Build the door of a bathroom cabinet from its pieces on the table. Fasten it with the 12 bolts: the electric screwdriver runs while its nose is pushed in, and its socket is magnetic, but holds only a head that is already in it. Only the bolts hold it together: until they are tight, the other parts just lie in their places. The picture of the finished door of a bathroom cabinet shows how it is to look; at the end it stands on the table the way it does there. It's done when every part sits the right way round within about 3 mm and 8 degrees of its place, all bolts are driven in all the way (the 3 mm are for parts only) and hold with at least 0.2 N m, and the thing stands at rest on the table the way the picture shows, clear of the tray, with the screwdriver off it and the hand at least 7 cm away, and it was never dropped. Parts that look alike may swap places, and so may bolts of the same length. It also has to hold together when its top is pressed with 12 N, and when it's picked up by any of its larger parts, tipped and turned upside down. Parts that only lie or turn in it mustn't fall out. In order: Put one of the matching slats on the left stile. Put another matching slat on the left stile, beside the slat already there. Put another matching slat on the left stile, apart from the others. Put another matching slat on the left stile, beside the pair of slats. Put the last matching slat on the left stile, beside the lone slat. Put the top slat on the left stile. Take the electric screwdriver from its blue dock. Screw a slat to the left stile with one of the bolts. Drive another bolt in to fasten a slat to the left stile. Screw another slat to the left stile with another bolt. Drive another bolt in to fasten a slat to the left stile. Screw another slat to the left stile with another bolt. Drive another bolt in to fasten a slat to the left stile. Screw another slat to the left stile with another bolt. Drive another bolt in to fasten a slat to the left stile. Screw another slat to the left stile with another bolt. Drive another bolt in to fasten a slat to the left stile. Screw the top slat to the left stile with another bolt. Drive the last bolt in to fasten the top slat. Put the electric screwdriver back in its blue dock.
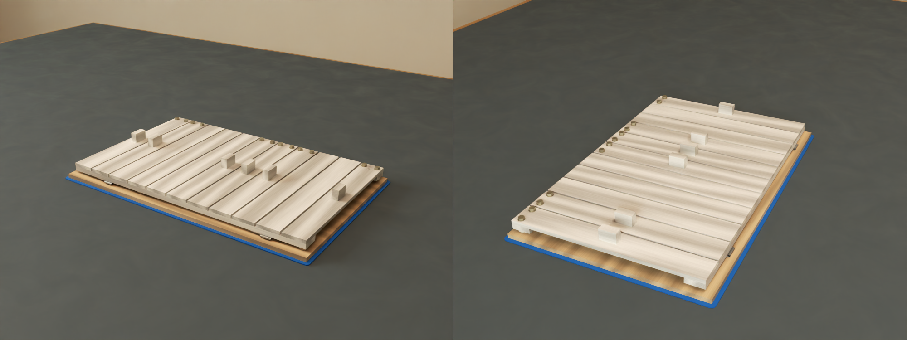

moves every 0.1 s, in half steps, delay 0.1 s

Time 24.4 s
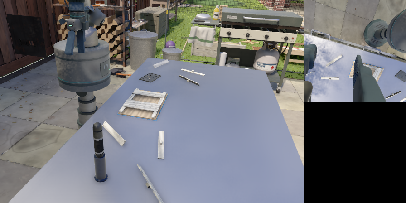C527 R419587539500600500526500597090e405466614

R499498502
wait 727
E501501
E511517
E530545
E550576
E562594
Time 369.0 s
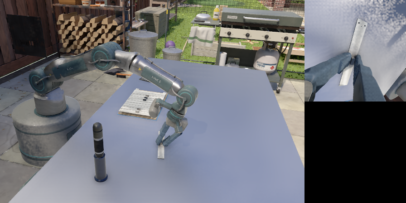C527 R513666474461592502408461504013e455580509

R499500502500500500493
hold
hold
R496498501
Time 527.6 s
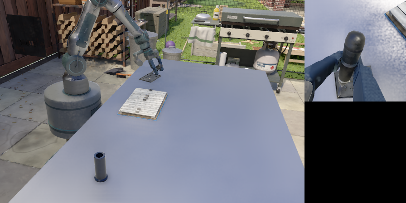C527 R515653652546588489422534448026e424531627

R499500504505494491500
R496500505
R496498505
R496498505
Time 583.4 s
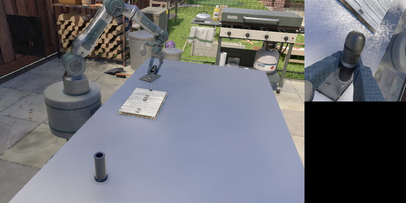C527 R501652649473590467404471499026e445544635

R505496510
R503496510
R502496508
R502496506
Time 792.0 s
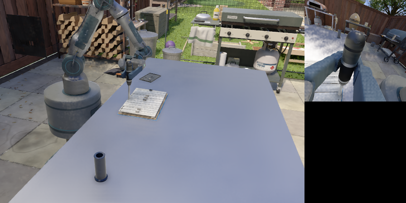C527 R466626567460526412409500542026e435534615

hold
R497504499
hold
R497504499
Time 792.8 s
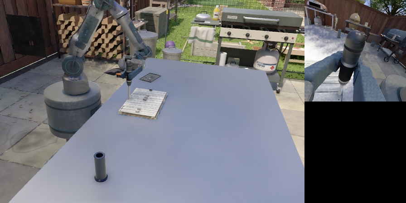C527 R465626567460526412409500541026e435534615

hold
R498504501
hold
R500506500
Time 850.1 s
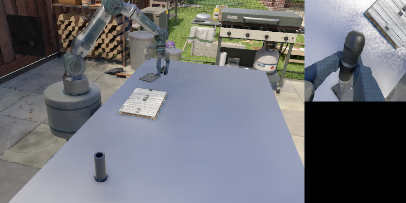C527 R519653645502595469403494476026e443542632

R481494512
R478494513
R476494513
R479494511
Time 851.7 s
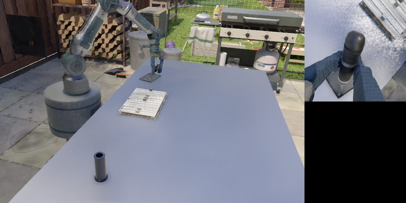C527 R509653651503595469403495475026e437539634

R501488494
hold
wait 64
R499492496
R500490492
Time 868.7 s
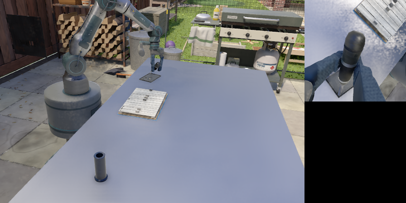C527 R507647647501595469402495482026e434537631

R446476495500536500500
R442478496500538500500
R442480497500540502500
R442484497500540502500
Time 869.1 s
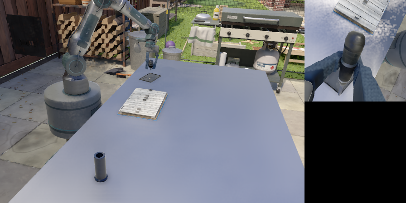C527 R497643646493595470400495508026e429533629

R441486500500540500500
R444488504500538500500
R444488508502538499500
R446490511503538501500
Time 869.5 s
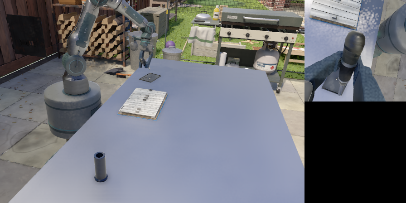C527 R485641647485595473407495535026e424531627

R448490512501540502500
R451492514500540500500
R450494517500538500500
R453496520500538500500
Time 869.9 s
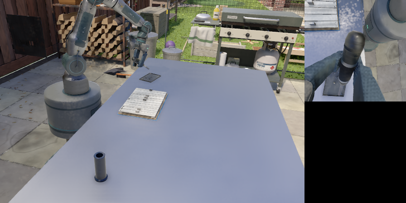C527 R475640650478595478420495560026e419529625

R455496522501540502500
R459496523503540500500
R459496525501538499500
R462494526500538500500
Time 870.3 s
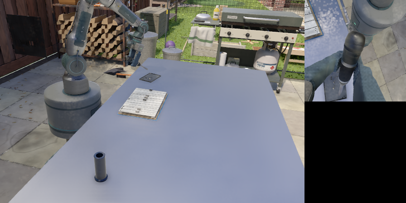C527 R466640654472595486440494580026e415527624

R467494528500538500500
R471496530502540501500
R471496533503540499500
R475498535501538498500
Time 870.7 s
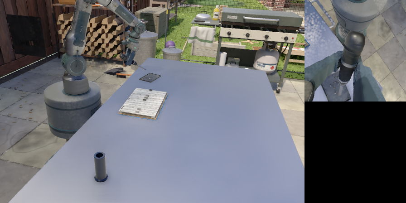C527 R460640661469595494465494594026e412526623

R478500537500538500500
R485504537500540500500
R488504536502540500500
R490502537502538498500
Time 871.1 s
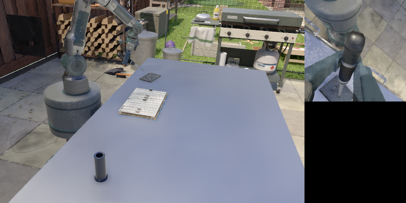C527 R456641668469595502493495600026e411526623

R493502536500538498500
R498504534500540500500
R502506532500540500500
R506506531502538500500
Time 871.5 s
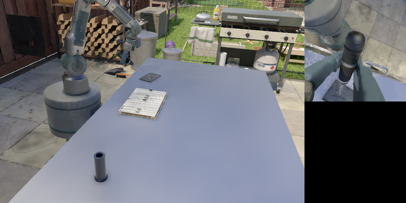C527 R455643676470595511521495598026e411526624

R510506530501538498500
R515508531499538498500
R515510531500538500500
R516514528500532500500
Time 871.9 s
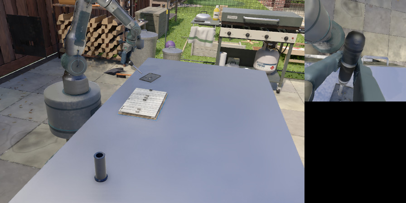C527 R458645683475595519546495588026e412527625

R514516520502526499500
R511514512501518497500
R506512505499512498500
R502506503
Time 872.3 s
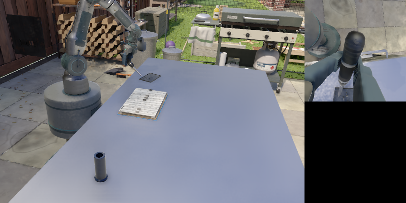C527 R461649687478595523561494579026e415528628

R500500500
R499496498
hold
hold
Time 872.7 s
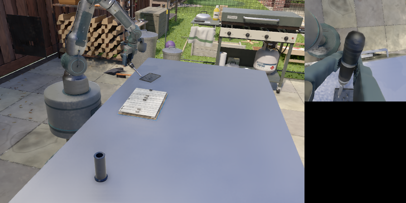C527 R461650687479595523562495579026e415528628

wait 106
R498498494
R496502485500494500500
R498506481500492500500
R502508486
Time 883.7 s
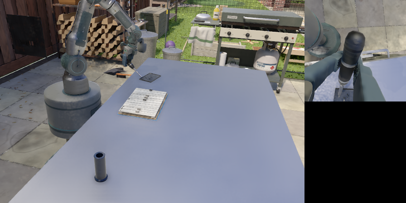C527 R461651686478595523560495580026e416528628

R504508492
R502504496
R502500496
R504498495
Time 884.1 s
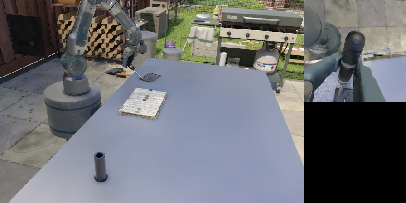C527 R462653684478595522559495581026e417529628

R510498493
R514498492
R516498491
R516498491
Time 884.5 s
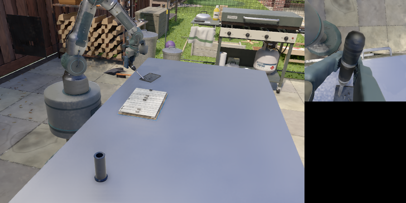C527 R465653683478595522559495581026e418529629

R517496490
R518496491
R518496491
R517498492
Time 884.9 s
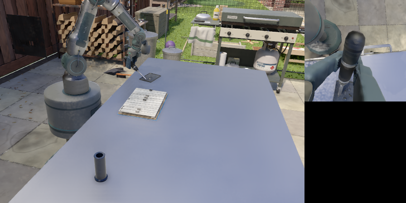C527 R469653681478595522559495581026e421530628

R516500491
R516500491
R516498491
R517498492
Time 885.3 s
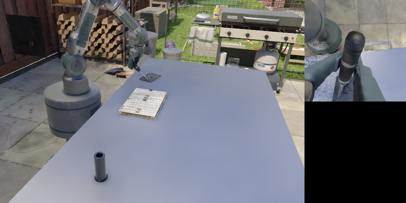C527 R472653680479595521559495581026e423531629

R515498494
R512496496
R512496499501504502500
R516496508501512502500
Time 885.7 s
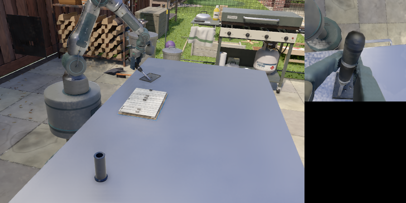C527 R476653679478595522559495581026e425531629

R522496516501520502500
R530496524503530500500
R536496529502536499500
R539496528501538499500
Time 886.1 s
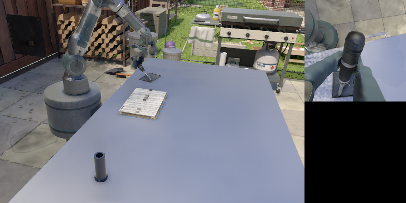C527 R481653683482595525572495570026e427533629

R540494527501536498500
R543494523503536500500
R544494520500538500500
R544494516500538500500
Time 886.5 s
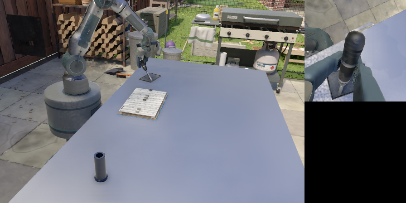C527 R490653688489595529587495548026e430534631

R542494514501538498500
R544496509501536498500
R537496502501532498500
R518498492500520500500
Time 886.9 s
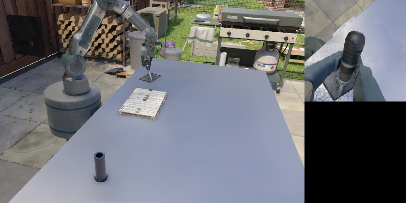C527 R500653691497595531597495523026e433536633

R499496485500508498500
R490496484
R490496488
R491496491500500502500
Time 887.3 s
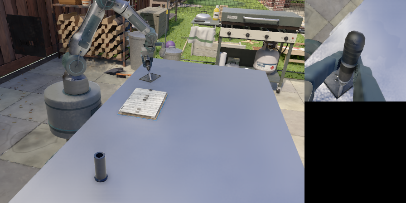C527 R500653688500595531598494517026e432536632

R493496493
R495496493
hold
R496496499
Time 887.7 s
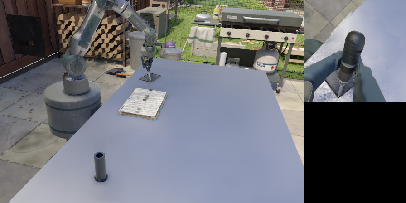C527 R500653687499595531598495518026e432535631

R495494503
R495490505
R495488505
hold
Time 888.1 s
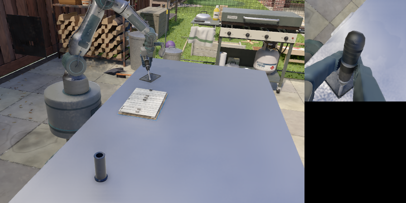C527 R499652688499595531598495517026e431535631

hold
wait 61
R496496499499496504500
R492498499496490512500
R490498498494486521500
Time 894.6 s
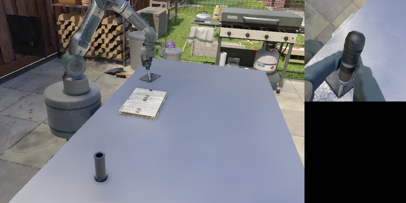C527 R499652689497595531598497519026e431535631

R488500498495482525500
R486500497493482527500
R484500497494480527500
R484498497493480527500
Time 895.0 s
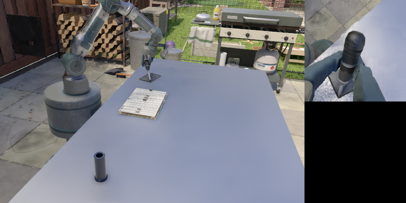C527 R496653688477594525594515531026e439540634

R486498497493480528500
R486496496494482528500
R487496495494482529500
R485496494493480528500
